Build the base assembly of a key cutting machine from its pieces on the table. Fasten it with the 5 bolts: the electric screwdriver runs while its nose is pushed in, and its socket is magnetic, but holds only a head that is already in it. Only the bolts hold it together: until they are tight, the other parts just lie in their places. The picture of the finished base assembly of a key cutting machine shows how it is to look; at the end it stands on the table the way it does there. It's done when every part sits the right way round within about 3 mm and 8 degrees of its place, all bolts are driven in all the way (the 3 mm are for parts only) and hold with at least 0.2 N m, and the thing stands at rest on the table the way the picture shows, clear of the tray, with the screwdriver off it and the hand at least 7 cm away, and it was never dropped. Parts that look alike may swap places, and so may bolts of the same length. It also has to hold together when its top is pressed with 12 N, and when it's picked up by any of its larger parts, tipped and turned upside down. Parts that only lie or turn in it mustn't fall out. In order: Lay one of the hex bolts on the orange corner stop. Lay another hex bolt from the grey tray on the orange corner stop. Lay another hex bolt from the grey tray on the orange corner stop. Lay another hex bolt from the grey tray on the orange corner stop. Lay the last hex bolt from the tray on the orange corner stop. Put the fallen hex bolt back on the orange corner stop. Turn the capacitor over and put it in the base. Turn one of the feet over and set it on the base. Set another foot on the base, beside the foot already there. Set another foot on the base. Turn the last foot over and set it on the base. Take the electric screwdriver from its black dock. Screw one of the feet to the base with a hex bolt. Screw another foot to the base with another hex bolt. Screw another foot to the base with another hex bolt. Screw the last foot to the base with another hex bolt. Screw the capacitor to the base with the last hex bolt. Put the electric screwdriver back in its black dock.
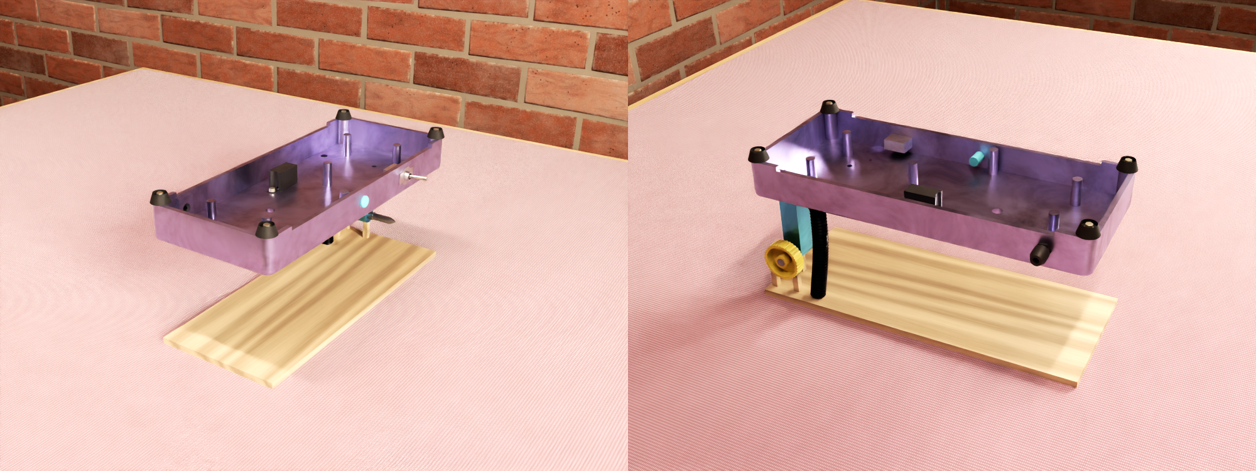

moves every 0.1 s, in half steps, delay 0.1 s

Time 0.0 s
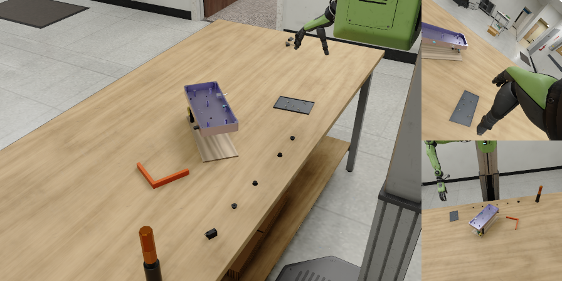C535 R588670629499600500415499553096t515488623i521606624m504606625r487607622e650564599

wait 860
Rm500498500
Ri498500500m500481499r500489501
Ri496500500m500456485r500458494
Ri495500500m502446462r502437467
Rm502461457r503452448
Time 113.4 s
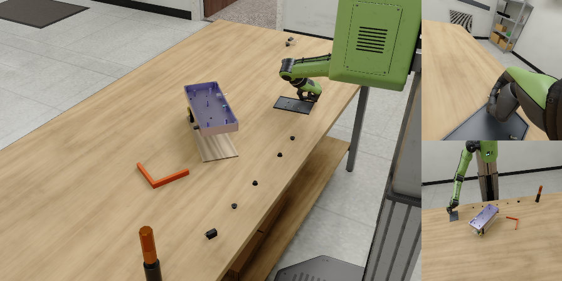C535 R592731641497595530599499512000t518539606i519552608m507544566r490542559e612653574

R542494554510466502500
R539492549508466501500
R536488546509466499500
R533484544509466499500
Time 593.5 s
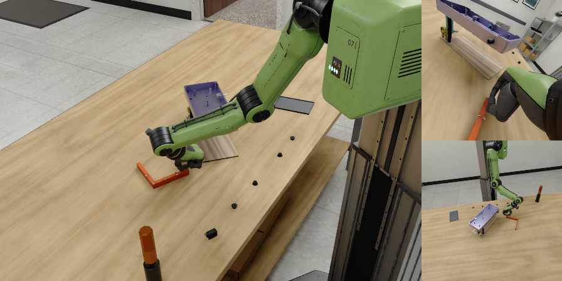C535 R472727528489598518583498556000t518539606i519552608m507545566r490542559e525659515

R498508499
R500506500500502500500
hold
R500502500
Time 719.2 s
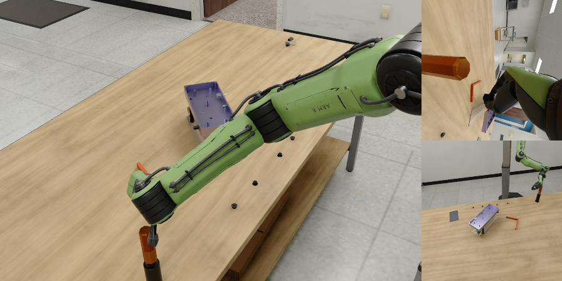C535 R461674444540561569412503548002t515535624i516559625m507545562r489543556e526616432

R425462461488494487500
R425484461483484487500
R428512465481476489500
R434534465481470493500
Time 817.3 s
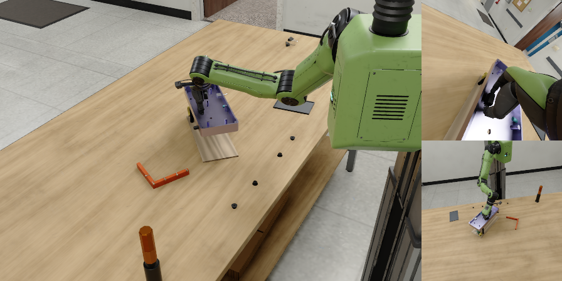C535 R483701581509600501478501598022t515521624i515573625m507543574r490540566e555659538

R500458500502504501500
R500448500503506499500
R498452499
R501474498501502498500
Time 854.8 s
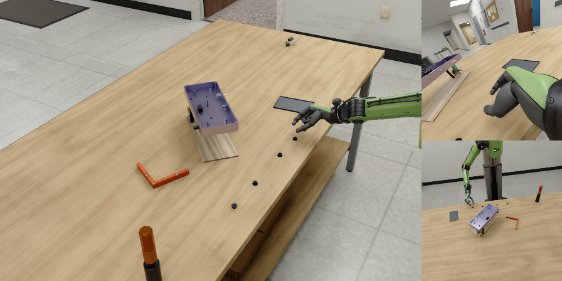C535 R569719574421560489486499599017t515525624i515570626m506543574r490540566e668661521

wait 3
Rt500499500i500501500
Rt500493501i500508501
Rt499481502i499520501
Rt500474501i500526500
Rt501474498i501524497
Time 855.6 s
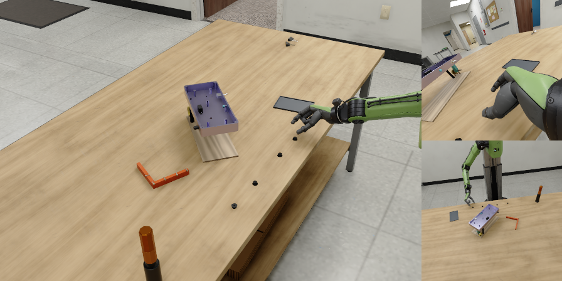C535 R569719574420560489486499599038t515511626i514585627m506543574r490540566e668661521

Rt501481496i501515496
Rt500490497
hold
hold
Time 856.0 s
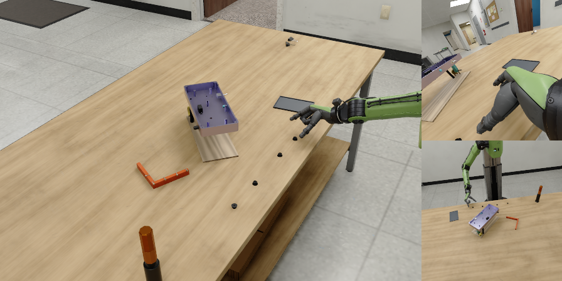C535 R569719574420560489486499599068t515489623i515601625m506543574r490540566e668661521

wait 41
R500496500501500498500t500512502i500495501
R501482503501500496500t500516500i500489500
R499474508505500491500t500516496
R498486512511502483500t500512489i500495497
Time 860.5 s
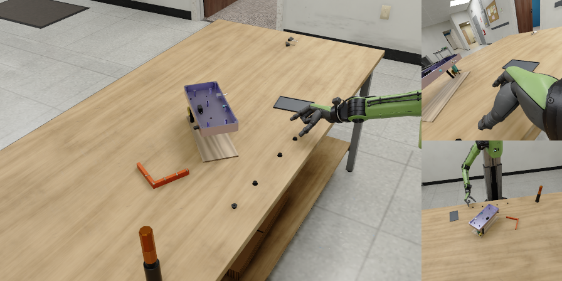C535 R569717574421561490486498599055t515498624i515595627m506543574r490540566e669660522

R496504516515502476500t501512484i500491486
R496512516517502472500t501510488i501488483
R497516514516502468500t501513493i501490486
R498516510513502466500i501491495
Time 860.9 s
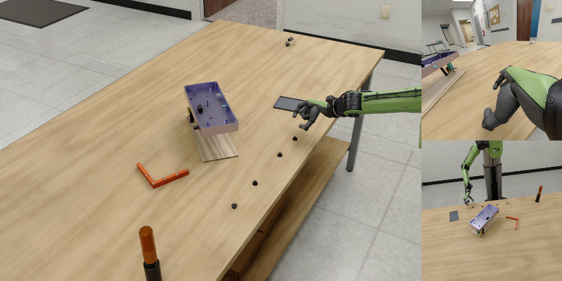C535 R569718578432574498486490599031t516516609i516580613m506543574r490540566e667660523

R499516508511502466500t500505499i501490499
R498516506509500465500t500500499i501495500
R497516501507498464500t500499500i501496500
R499514497505496463500
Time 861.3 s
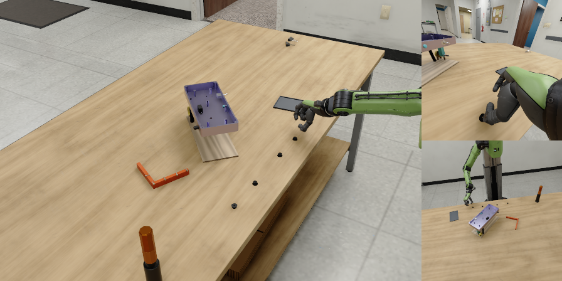C535 R570722580454588506484485598017t517524606i517569608m506543574r490540566e660664521

R502512494503494463500t500503500i500498500
R502510490501494464500t500501500
R500508487499494470500t500503499i500496498r500500499
R500506487497494473500t501505498i501494497m500500497r500500497
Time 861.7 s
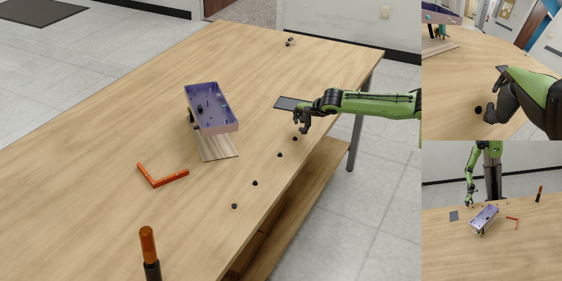C535 R571725579479598507476489596015t517525606i517567608m506543574r490540566e652668520

R500504487496494475500t501506498i501494497
R500502489496494482500t500500501i499503502m500500501r500500502
R501502492499496487500
R502500494498498493500
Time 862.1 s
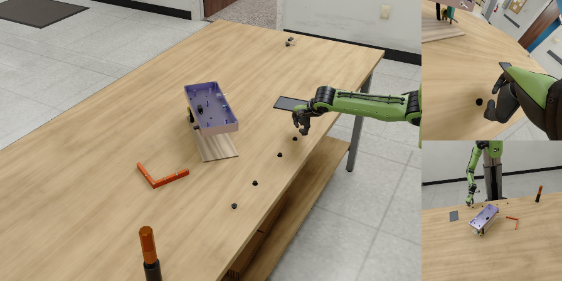C535 R572726576497600504470496595008t517530605i518562606m506543572r490540564e647669519

hold
hold
hold
hold
hold
hold
hold
hold
hold
hold
R500500500
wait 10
R498502499
R496506499500498500500
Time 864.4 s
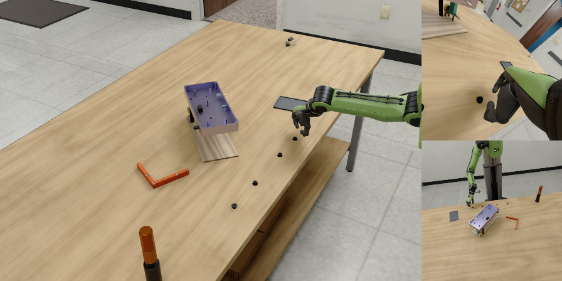C535 R572726575500600503469497595012t517527606i517566608m506543574r490540566e646670518

R494508498
R494508498500498500500
R494508498500498500500
R494508498499498502500
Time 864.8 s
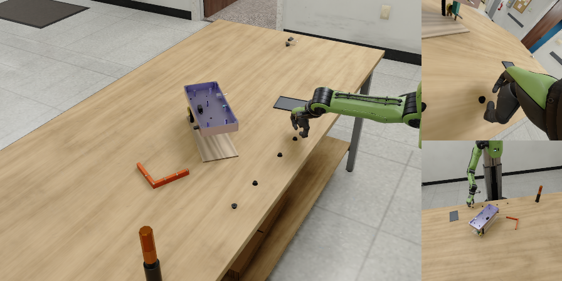C535 R571728575500600502468498595012t517527606i517566608m506543574r490540566e645670518

R493508497
R493508495498498499500
R493508495
R494508498
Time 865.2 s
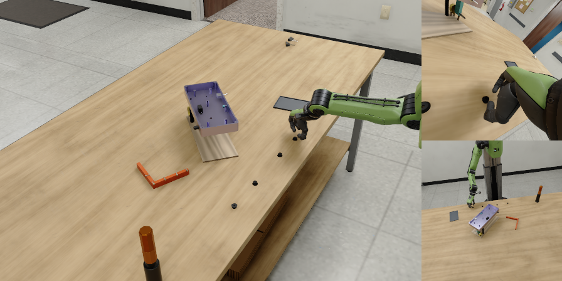C535 R570730574500600501466499594012t517527606i517566608m506543574r490540566e643671517

R494508498499498502500
R496508499
R498508499
R500508500
